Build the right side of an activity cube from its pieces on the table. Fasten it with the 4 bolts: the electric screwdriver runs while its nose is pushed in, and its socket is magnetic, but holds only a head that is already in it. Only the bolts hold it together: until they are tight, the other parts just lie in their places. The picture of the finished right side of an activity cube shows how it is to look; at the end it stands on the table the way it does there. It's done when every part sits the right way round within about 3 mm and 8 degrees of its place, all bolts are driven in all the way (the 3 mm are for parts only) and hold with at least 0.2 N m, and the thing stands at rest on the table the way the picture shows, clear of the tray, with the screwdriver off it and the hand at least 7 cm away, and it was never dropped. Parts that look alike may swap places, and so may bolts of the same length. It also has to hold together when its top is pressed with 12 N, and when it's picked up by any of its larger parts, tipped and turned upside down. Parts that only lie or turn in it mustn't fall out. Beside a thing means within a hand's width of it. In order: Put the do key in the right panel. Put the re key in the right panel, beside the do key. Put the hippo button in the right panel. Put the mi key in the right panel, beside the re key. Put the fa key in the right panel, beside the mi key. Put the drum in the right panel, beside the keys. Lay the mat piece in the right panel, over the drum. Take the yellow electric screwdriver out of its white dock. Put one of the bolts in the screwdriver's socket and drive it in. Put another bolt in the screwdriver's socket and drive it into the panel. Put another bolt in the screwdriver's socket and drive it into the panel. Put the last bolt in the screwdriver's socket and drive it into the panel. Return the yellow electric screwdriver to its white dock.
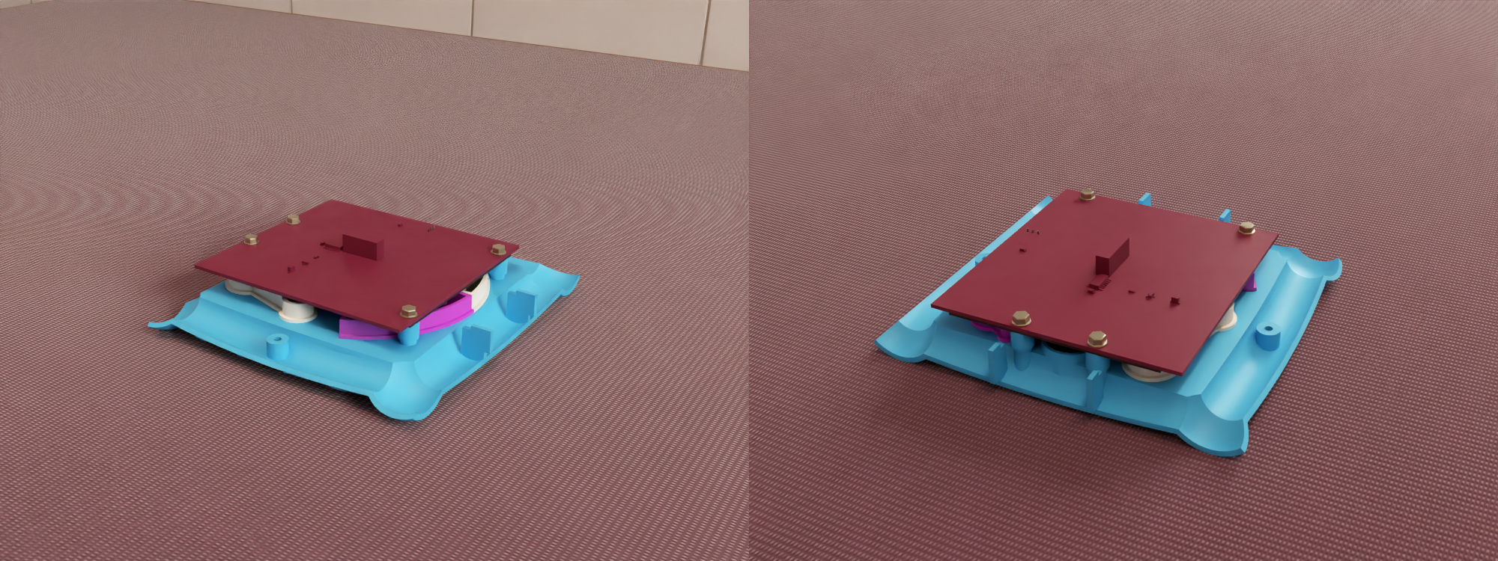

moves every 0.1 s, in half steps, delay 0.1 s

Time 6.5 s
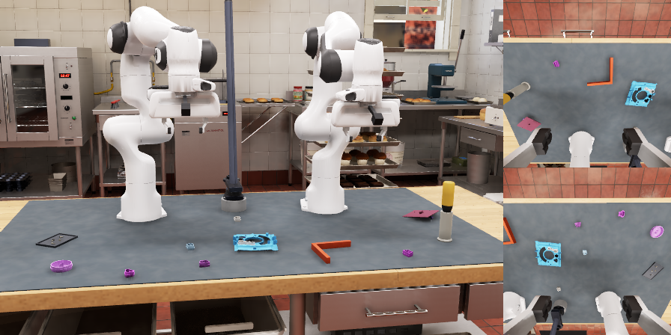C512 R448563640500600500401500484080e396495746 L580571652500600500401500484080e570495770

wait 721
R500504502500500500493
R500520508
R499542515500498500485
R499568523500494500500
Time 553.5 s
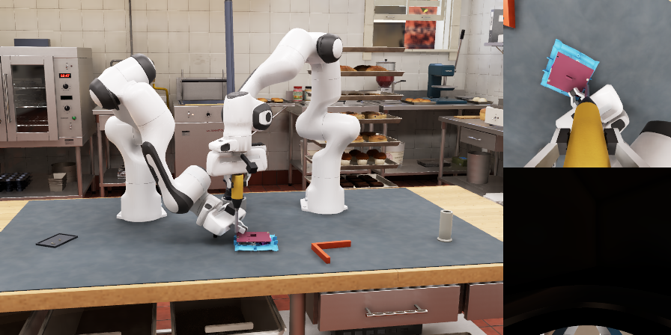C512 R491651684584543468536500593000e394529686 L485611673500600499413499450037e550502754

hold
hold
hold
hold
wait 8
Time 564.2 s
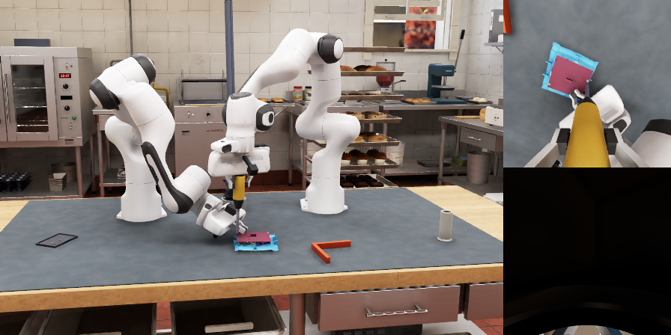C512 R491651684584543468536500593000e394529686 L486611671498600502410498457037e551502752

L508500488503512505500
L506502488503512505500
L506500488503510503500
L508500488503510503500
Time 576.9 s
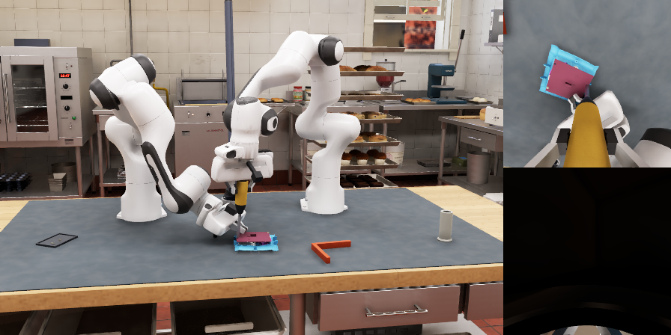C512 R491651684584543468536500593000e394529686 L488614667495600506413498451037e550504748

L500502500499480496500
L500502500501480496500
L502502500502478498500
L500502500500478498500
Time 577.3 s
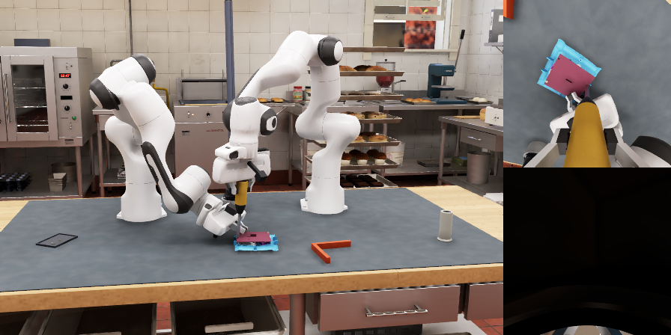C512 R491651684584543468536500593000e394529686 L488614667496600506422500438037e550504748

L500502500500480498500
L500500500502480498500
L502500500502478498500
L500500500500478498500
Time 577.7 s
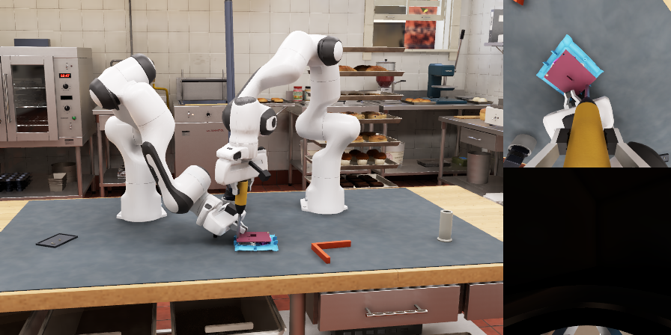C512 R491651684584543468536500593000e394529686 L488614667496600507433502426037e549504748

L500500500500478498500
L500500500501478496500
L500500500502480498500
L502500500502480498500
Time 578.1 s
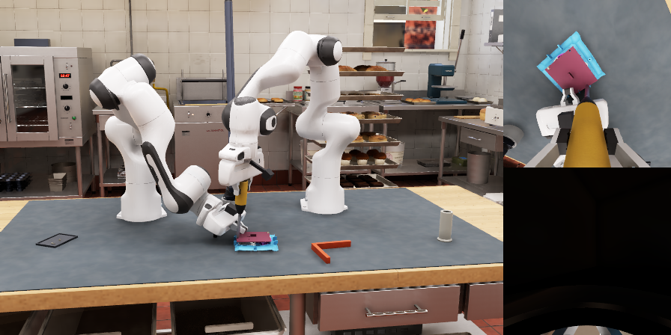C512 R491651684584543468536500593000e394529686 L488614667497600507447504415037e549504748

L502500502502478498500
L500500500501478496500
L500500500501480496500
L500500500502480498500
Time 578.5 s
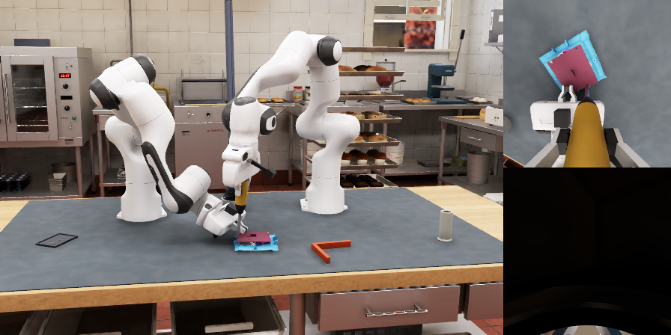C512 R491651684584543468536500593000e394529686 L489614667497600508461506408037e549504748

L502502502502478498500
L500502502501478496500
L498502500499482496500
L500502500
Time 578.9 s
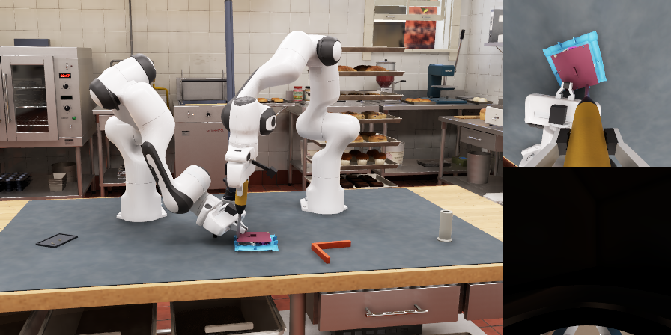C512 R491651684584543468536500593000e394529686 L489614667498600508477508403037e549504748

hold
L502502500500500500500
hold
hold
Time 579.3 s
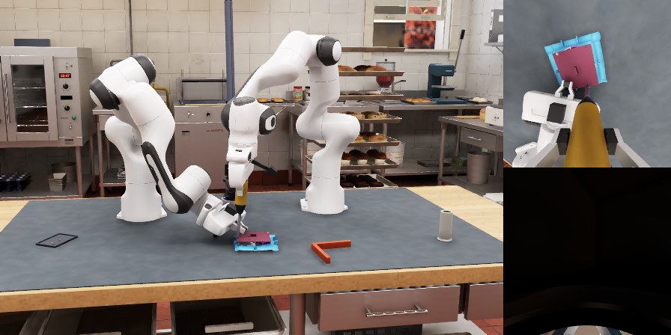C512 R491651684584543468536500593000e394529686 L489614667498600509481508402037e548504748

hold
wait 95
L500502500498512500500
L500502500498524500500
L500502500498530502500
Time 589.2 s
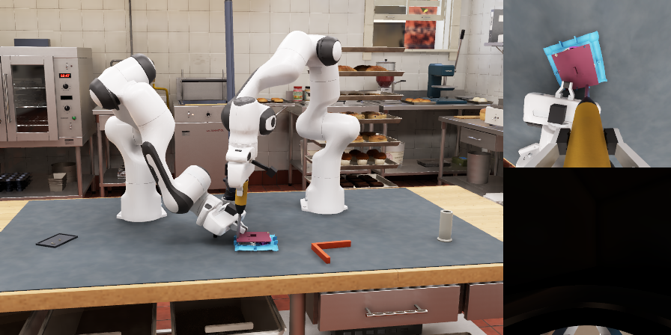C512 R491651684584543468536500593000e394529686 L489614667497600508475507403037e549504748

L500502500498532502500
L498502500496532501500
L498502500496532501500
L500502500497532503500
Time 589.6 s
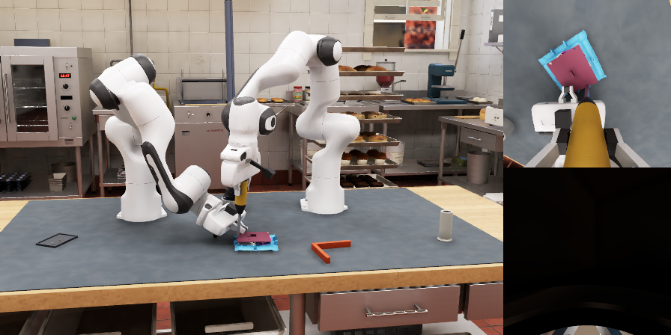C512 R491651684584543468536500593000e394529686 L488614667498600507453505412037e549504748

L502500500497530503500
L500500500497530503500
L500500498498532502500
L500500498498532502500
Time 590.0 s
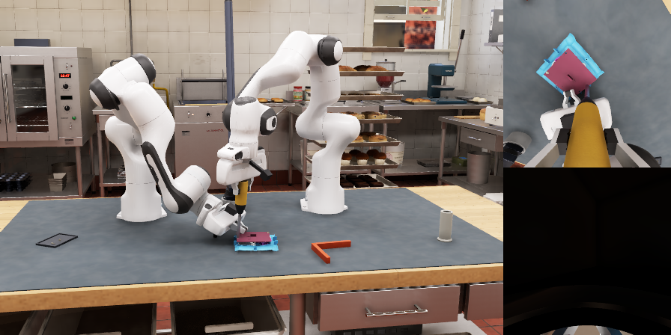C512 R491651684584543468536500593000e394529686 L488614667496600506434502425037e550504749

L500500500497530503500
L500500500497530503500
L498500500498530500500
L498500502496522501500
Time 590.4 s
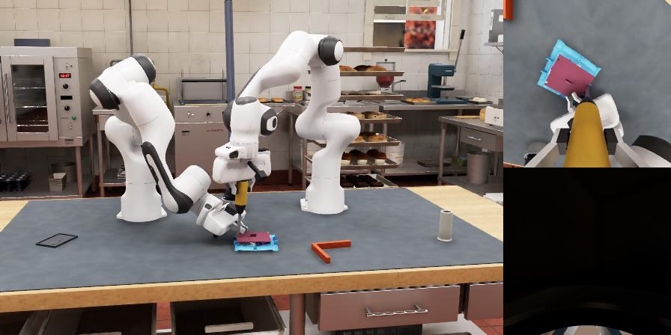C512 R491651684584543468536500593000e394529686 L488614667495600505418499443037e550504749

L497500505496512499500
L495500505495506497500
L492500508493502495500
L492500510493500495500
